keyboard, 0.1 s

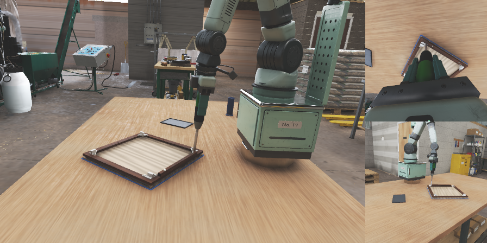R 73 208 834, -6 99 10, 12 10 -99, 35. Camera 396, 2 29 96, 100 -5 0

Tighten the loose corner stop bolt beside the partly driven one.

> a1 w2 k1 x10
